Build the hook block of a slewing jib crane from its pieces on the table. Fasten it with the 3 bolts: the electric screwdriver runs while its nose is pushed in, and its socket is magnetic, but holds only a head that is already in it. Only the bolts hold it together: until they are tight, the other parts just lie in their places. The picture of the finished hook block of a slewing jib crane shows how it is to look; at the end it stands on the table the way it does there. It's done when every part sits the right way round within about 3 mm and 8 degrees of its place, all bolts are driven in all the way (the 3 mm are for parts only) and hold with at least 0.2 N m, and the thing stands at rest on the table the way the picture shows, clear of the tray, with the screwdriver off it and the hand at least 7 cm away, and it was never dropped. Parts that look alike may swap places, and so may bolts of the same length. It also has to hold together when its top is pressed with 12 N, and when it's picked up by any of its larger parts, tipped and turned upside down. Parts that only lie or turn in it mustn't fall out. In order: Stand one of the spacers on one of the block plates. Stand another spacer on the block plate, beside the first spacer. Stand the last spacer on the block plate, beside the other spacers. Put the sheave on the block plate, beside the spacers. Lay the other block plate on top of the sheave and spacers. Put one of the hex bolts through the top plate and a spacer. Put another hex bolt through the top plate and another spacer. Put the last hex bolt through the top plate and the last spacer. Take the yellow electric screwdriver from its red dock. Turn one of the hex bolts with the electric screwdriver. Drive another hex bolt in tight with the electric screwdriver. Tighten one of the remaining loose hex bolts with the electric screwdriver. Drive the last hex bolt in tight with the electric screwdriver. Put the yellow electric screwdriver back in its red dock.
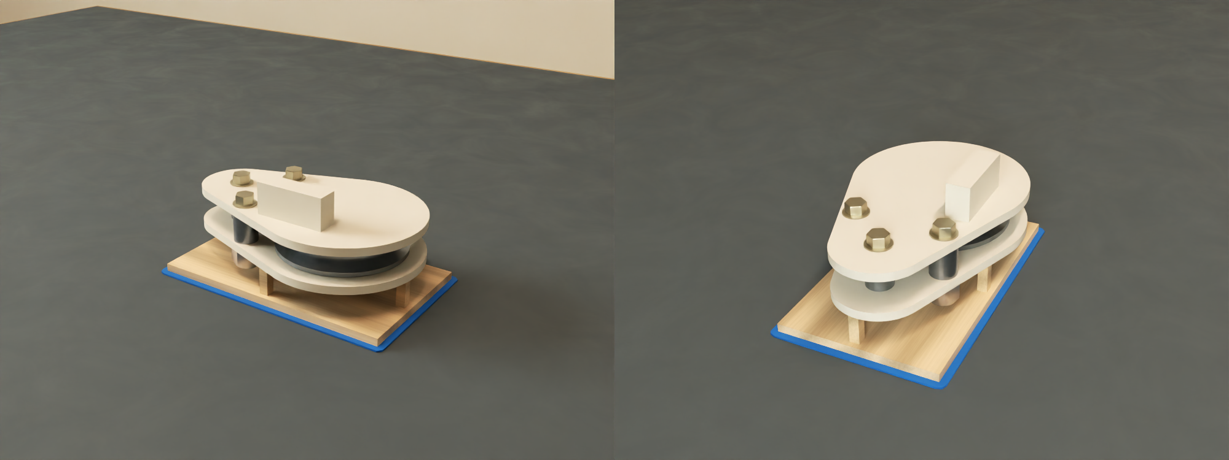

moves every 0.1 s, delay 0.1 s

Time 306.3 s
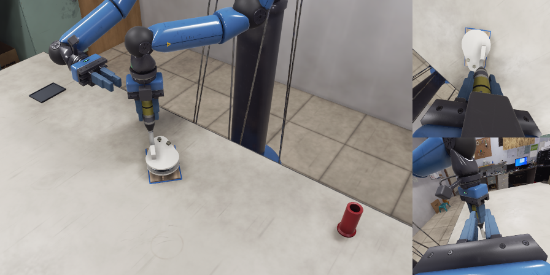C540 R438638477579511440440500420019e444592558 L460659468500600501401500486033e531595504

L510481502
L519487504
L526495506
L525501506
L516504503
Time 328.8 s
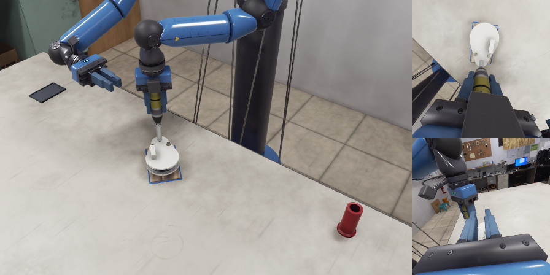C540 R438638477579511440440500420019e444592558 L465658475500600501401500486033e537598509

L500504500
hold
L500504500
hold
L501504500
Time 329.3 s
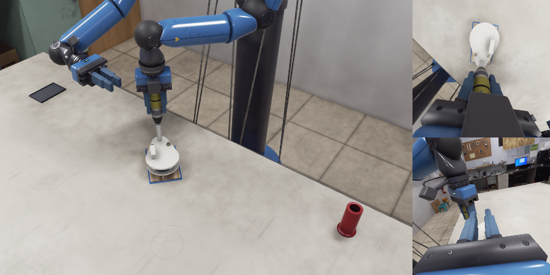C540 R438638477579511440440500420019e444592558 L465658475500600501401500486033e537598509

hold
L500504500
L500505500
hold
hold
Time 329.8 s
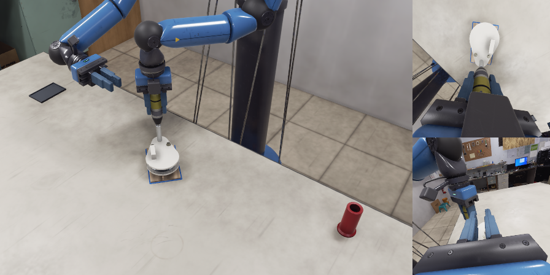C540 R438638477579511440440500420019e444592558 L465659475500600501401500486033e537598509

hold
hold
L500504500
hold
L501504500
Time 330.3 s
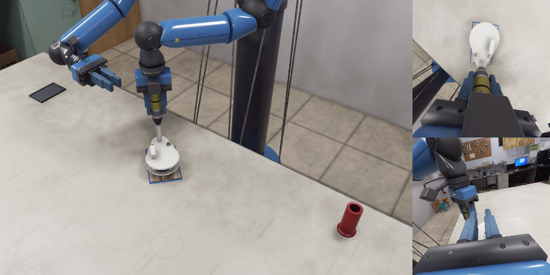C540 R438638477579511440440500420019e444592558 L465659475500600501401500486033e537598509

hold
L500504500
L500504500
hold
L500504500
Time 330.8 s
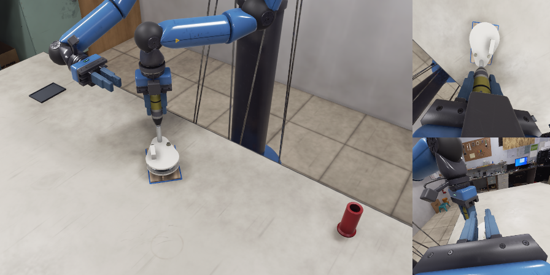C540 R438638477579511440440500420019e444592558 L465659475500600501401500486033e537598509

hold
L501505500
hold
hold
hold
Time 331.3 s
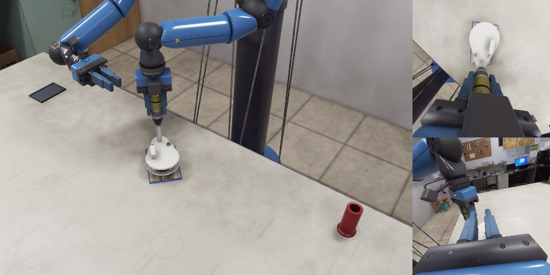C540 R438638477579511440440500420019e444592558 L465660475500600501401500486033e537598509

hold
hold
hold
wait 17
L500502500
L500496500
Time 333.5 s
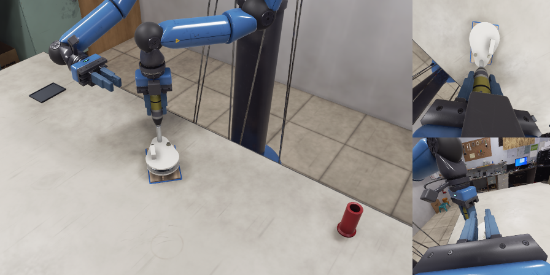C540 R438638477579511440440500420019e444592558 L465660475500600501401500486033e537598509

L501490499
L505487496
L510486494
L515493493
L516499493
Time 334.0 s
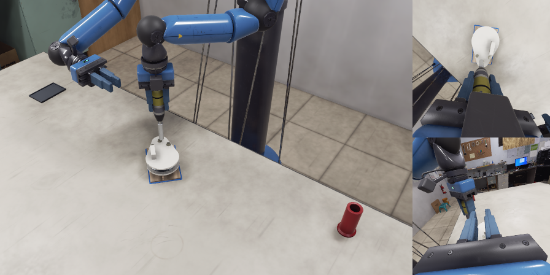C540 R437638477579511440440500420019e444592558 L468655473500600501401500486033e539599509

L511503494
L505505497
hold
L500500500
hold
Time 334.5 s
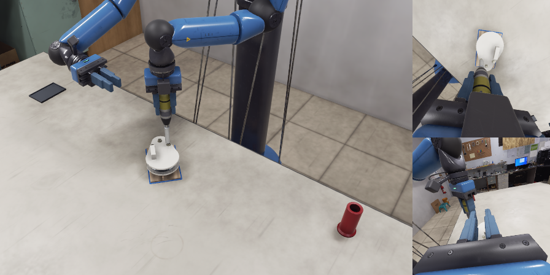C540 R438638477579511440440500420019e444592558 L472656470500600501401500486033e542600509

hold
L501499500
hold
hold
hold
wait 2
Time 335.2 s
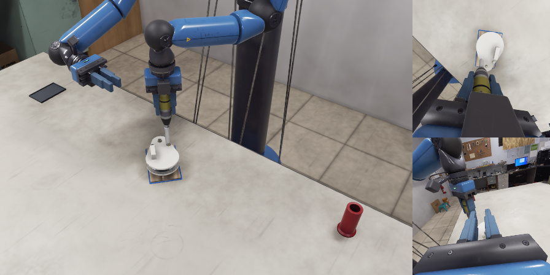C540 R438638477579511440440500420019e444592558 L472656470500600501401500486033e542600509

hold
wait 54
L501502500
L501505500
L501506501
L500506501
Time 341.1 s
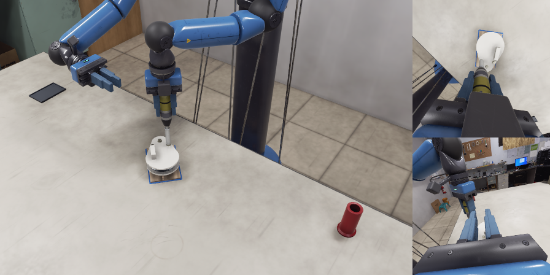C540 R438638477579511440440500420019e444592558 L472658470500600501401500486033e542600509

hold
hold
L500504500
L500502500
L500503500
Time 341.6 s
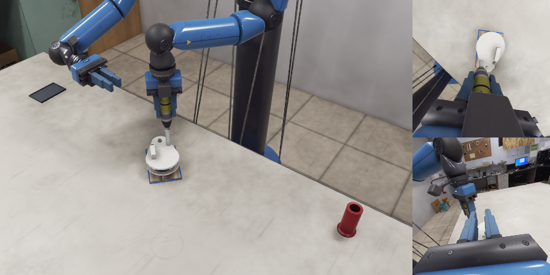C540 R438638477579511440440500420019e444592558 L472659471500600501401500486033e542600509

L501504500
hold
hold
L500504500
hold
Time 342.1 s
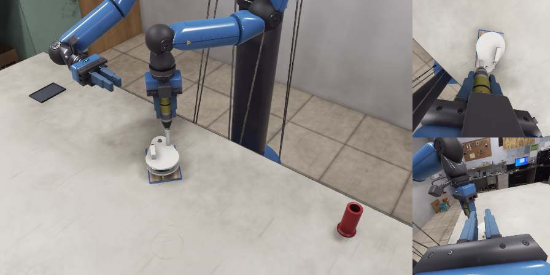C540 R438638477579511440440500420019e444592558 L472659471500600501401500486033e542600509

L500504500
hold
hold
hold
hold
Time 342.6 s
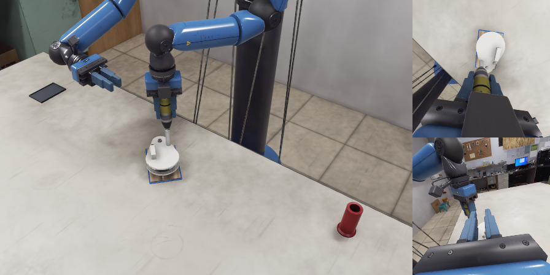C540 R438638477579511440440500420019e444592558 L472660471500600501401500486033e541600509

hold
hold
hold
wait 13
L501500500
L501493501
